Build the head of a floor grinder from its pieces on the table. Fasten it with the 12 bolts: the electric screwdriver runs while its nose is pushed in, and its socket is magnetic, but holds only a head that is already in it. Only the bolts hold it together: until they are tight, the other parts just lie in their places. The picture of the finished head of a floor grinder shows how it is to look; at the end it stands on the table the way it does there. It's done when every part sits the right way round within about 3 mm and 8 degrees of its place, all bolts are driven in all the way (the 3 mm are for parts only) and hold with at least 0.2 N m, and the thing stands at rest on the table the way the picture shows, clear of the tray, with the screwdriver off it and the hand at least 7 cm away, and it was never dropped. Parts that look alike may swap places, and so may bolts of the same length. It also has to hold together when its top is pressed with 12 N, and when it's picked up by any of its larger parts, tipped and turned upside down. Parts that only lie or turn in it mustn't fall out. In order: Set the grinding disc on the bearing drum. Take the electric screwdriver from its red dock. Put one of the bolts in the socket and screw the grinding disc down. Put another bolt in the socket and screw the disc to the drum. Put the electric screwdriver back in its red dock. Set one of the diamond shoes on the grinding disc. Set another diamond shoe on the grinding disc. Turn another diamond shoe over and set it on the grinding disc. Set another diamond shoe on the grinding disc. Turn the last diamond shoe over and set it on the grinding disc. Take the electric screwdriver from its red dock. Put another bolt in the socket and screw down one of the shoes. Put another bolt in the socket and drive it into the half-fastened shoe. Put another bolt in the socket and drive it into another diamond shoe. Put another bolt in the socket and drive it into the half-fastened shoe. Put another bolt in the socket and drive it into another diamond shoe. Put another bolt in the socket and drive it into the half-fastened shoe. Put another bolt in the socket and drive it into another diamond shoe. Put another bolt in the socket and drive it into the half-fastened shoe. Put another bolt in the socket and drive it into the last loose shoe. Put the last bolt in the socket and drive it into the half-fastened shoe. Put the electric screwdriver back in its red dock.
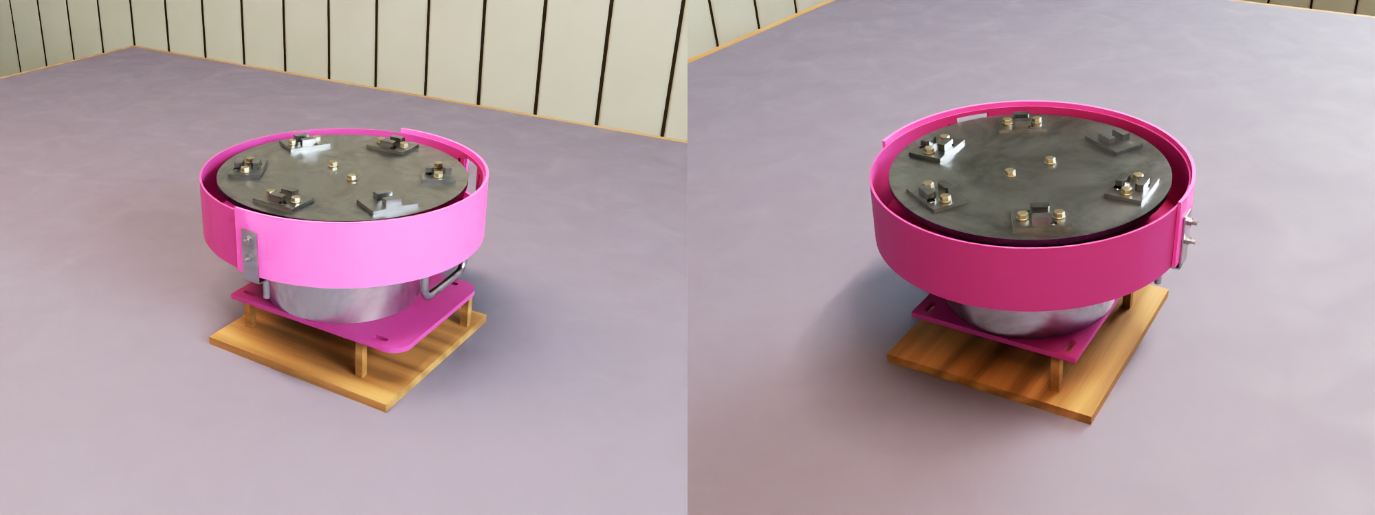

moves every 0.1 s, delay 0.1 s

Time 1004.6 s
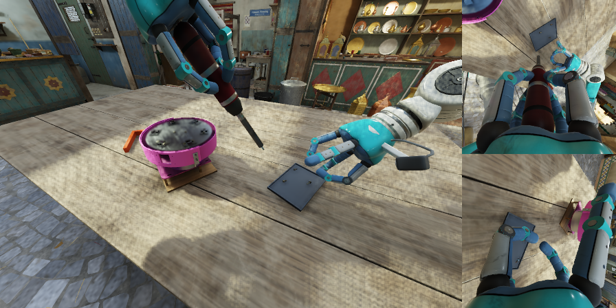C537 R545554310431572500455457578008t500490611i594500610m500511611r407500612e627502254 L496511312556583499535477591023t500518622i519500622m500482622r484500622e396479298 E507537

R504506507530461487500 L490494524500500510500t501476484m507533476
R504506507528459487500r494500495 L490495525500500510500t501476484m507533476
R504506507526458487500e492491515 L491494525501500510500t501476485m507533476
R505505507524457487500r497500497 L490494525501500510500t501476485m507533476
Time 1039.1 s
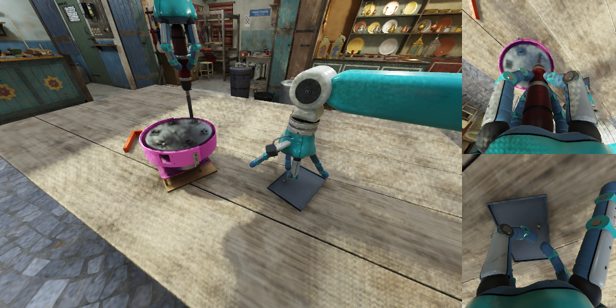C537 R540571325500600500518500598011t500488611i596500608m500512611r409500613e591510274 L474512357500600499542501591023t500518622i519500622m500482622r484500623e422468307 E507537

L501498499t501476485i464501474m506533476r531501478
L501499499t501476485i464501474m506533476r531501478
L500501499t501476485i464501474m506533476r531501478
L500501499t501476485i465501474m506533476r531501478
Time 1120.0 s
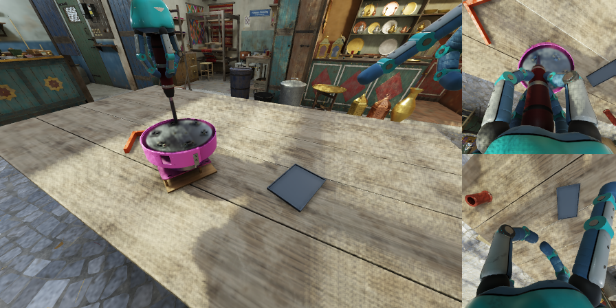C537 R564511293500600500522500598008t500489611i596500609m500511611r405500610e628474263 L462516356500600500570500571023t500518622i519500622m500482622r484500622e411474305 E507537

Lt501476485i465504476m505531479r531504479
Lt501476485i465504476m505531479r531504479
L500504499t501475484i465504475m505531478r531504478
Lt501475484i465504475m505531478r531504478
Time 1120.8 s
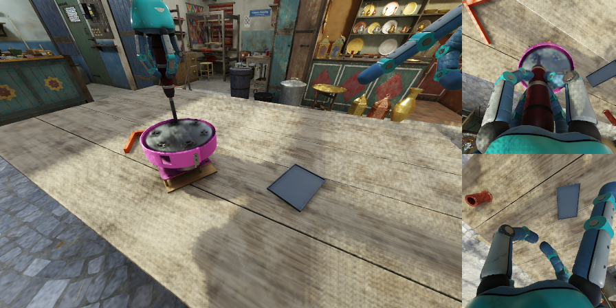C537 R564511293500600500522500598008t500489611i596500609m500511611r405500610e628474263 L462516356500600500570500571023t500519622i519500622m500482622r484500622e412474305 E507537

Lt501476486i465504476m505531479r530504479
Lt501476485i465504476m505531479r530504479
Lt501475485i465504476m505531479r530504479
Lt501475485i465504476m505531479r530504479
Lt501476485i465504476m505531479r530504479
Lt501476485i465504476m505531479r530504479
Lt501476485i465504476m505531479r530504479
Lt501475485i465504476m505531479r530504479
Lt501475485i465504476m505531479r530505479
Lt501476485i465504476m505531479r530505479
Lt501476485i465504476m506531479r530505479
Lt501476485i465504476m506531479r530505479
Lt501475485i465504476m506531479r530505479
Lt501475485i465504476m506531479r530505479
Lt501476485i465504476m506531479r530505479
Lt501476485i465504476m506531479r530505479
Lt501476485i465504476m506531479r530505479
Lt501475485i465504476m506531479r530505479
Lt501475485i465504476m506531479r530505479
Lt501476485i465504476m506531479r530505479
Lt501476485i465504476m506531479r530505479
Lt501475485i465504476m506531479r530505479
Lt501475485i465504476m506531479r530505480
Lt501475485i465504476m506531479r530505480
Lt501476485i465504476m506531479r530505479
Lt501476485i465504476m506531479r530505479
Lt501475485i465504476m506531479r530505479
Lt501475485i465504476m506531479r530505480
Lt501475485i465504476m506531479r530505480
Lt501476485i465504476m506531479r530505480
Lt501476485i465504476m506531479r530505479
Lt501475485i465504476m506531479r530505480
Lt501475485i465504476m506531479r530505480
Lt501475485i465504476m506531479r530505480
Lt501476485i465504476m506531479r530505480
Lt501476485i465504476m506531479r530505480
Lt501475485i465504476m506530479r530505480
L499502498t501475484i465504475m506530479r530505479
L499500498t501475484i465504475m506530479r530505479
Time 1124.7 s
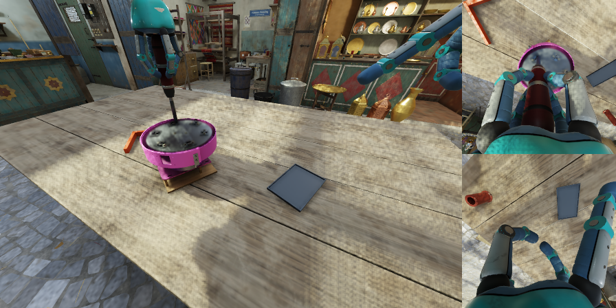C537 R564511293500600500522500598008t500489611i596500609m500511611r405500610e628474263 L462516356500600500570500571023t500519622i519500622m500482622r484500622e412474305 E507537

L499496498t501476485i465504476m506531479r530505480
L499490499t501476485i465504476m506531479r530505480
L499482497t501475484i465504476m506531479r530505480
L500471494t501474483i464504473m506531479r530505479e498482500
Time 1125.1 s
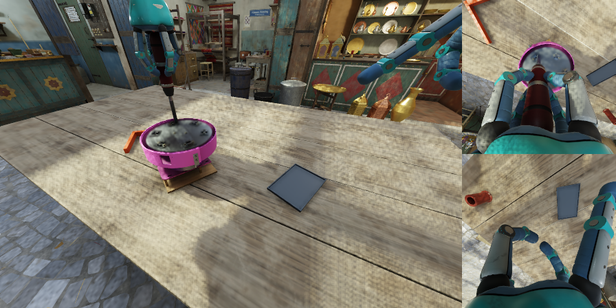C537 R564511293500600500522500598008t500489611i596500609m500511611r405500610e628474263 L462515355500600500570500571023t500519622i520500622m500482622r484500623e411473305 E507537

L499468486t501474483i464504473m506531479r530505479e491475498
L497468478t501475484i464504474m506531479r530505479e484471495
Re500503500 L495471468t501475484i464504474m506531479r530505479e479474491
L497471460t501475484i464504474m506531479r530505479e476473488
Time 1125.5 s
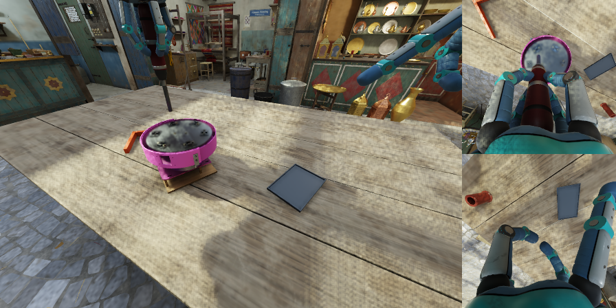C537 R564512293500600500522500598008t500489611i596500609m500511611r405500610e628474263 L461504350500600500570500571023t500518622i519500622m500482622r484500623e407465304 E507537

L495475454t501474484i464504474m506531479r530505479
L494471454500500500500t501474483i464504473m506531478r530505479e477479486
L493474454t501474484i464504474m506531479r530505479e479475484
L493474455t501475484i464504474m506531479r530505479
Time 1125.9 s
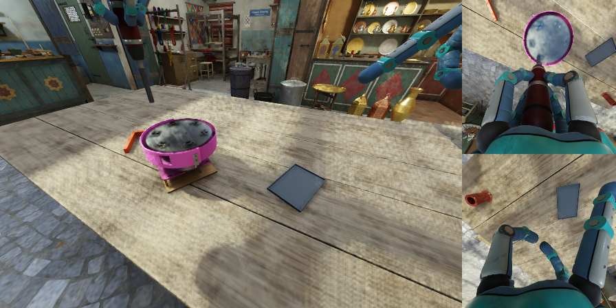C537 R564512293500600500522500598008t500489611i596500609m500511611r405500610e628474263 L459492332500600500570500571023t500518622i519500622m500482622r484500623e397454298 E507537

L495477458t501475484i464504474m506531479r530505479
L496479461t501475484i464504474m506531479r530505479
L498484470t501475484i464504474m506531479r530505479
L500487479t501475484i464504474m506531479r530505479
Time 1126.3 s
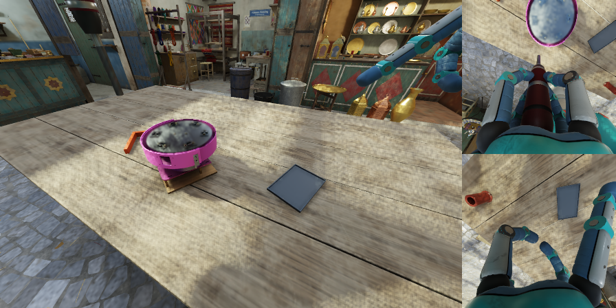C537 R564512293500600500522500598008t500489611i596500609m500511611r405500610e628475263 L456483313500600500570500571023t500518622i519500622m500482622r484500623e389446292 E507537

L501491488500500501500t501475484i464504474m506531479r530505479
Lt501475484i464504474m506531479r530505479
Lt501475484i464504474m506531479r530505479
Lt501475484i464504474m506531479r530505479
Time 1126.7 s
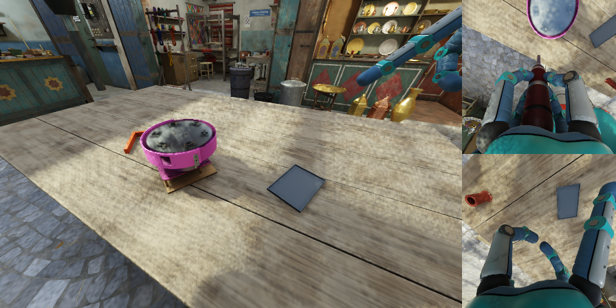C537 R564512293500600500522500598008t500489611i596500609m500511611r405500610e628475263 L456480308499600501570500571023t500518622i519500622m500482622r484500623e389444290 E507537

Lt501475484i464504474m506531479r530505479
Lt501475484i464504474m506531479r530505479
Lt501475484i464504474m506531479r530505479
Lt501475484i464504474m506531479r530505479
Lt501475484i464504474m506531479r530505479
Lt501475484i464504474m506531479r530505479
Lt501475484i464504474m506531479r530505479
Lt501475484i464504474m506531479r530505479
Lt501475484i464504474m506531479r530505479
Lt501475484i464504474m506531479r530505479
Lt501475484i464504474m506531479r530505479
Lt501475484i464504474m506531479r530505479
Lt501475484i464504474m506531479r530505479
Lt501475484i464504474m506531479r530505479
Lt501475484i464504474m506531479r530505479
Lt501475484i464504474m506531479r530505479
Lt501475484i464504474m506531479r530505479
Lt501475484i464504474m506531479r530505479
Lt501475484i464504474m506531479r530505479
Lt501475484i464504474m506531479r530505479
Lt501475484i464504474m506531479r530505479
Lt501475484i464504474m506531478r530505479
Lt501475484i464504474m506531478r530505479
Lt501475484i464504474m506531479r530505479
Lt501475484i464504474m506531479r530505479
Lt501475484i464504474m506531479r530505479
Lt501475484i464504474m506531478r530505479
Lt501475484i464504474m506531478r530505479
Lt501475484i464504474m506531478r530505479
Lt501475484i464504474m506531479r530505479
Lt501475484i464504474m506531479r530505479
Lt501475484i464504474m506531478r530505479
Lt501475484i464504474m506531478r530505479
Lt501475484i464504474m506531478r530505479
Lt501475484i464504474m506531478r530505479
Lt501475484i464504474m506531478r530505479
Lt501475484i464504474m506531478r530505479
Lt501475484i464504474m506531478r530505479
Lt501475484i464504474m506531478r530505479
Lt501475484i464504474m506531478r530505479
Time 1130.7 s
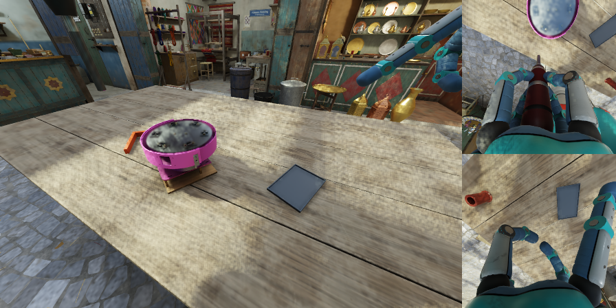C537 R564512293500600500522500598008t500489611i596500609m500511611r405500610e628475263 L456480308499600500570500571023t500518622i519500622m500482622r484500623e389444291 E507537

Lt501475484i464504474m506531478r530505479
Lt501475484i464504474m506531478r530505479
Lt501475484i464504474m506531478r530505479
Lt501475484i464504474m506531478r530505479
Lt501475484i464504474m506531478r530505479
Lt501475484i464504474m506531478r530505479
Lt501475484i464504474m506531478r530505479
Lt501475484i464504474m506531478r530505479
Lt501475484i464504474m506531478r530505479
Lt501475484i464504474m506531478r530505479
L500497500t501475484i464504474m506531478r530505479
L501496501500500499500t501475484i464504474m506531478r530505479
L502496501t501475484i464504474m506531478r530505479
L503496500t501475484i464504474m506531478r530505479
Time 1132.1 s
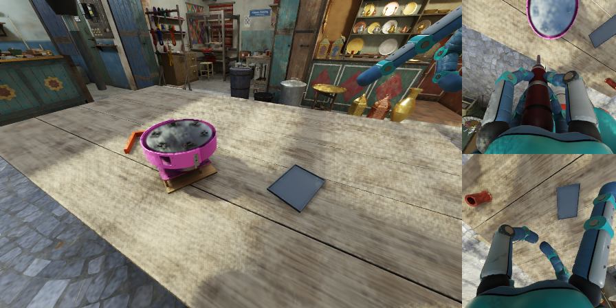C537 R564512293500600500522500598008t500489611i596500609m500511611r405500610e628475263 L457479308500600500570500571023t500518622i519500622m500482622r484500623e389444291 E507537

L502497500t501475484i464504474m506531478r530505479
Lt501475484i464504474m506531478r530505479
Lt501475484i464504474m506531478r530505479
Lt501475484i464504474m506531478r530505479
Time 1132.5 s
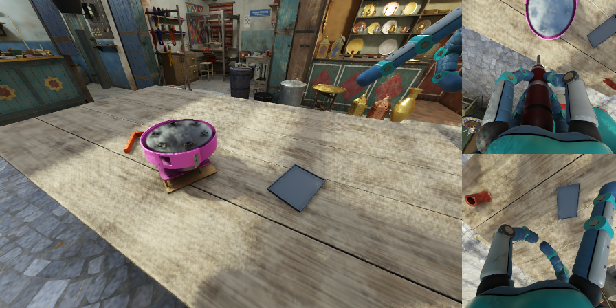C537 R564512293500600500522500598008t500489611i596500609m500511611r405500610e628475263 L457479309500600500570500571023t500518622i519500622m500482622r484500623e390444291 E507537

Lt501475484i464504474m506531478r530505479
Lt501475484i464504474m506531478r530505479
Lt501475484i464504474m506531478r530505479
Lt501475484i464504474m506531478r530505479
Lt501475484i464504474m506531478r530505479 B497500500
Lt501475484i464504474m506531478r530505479 B486500500
Lt501475484i464504474m506531478r530505479 B475500500
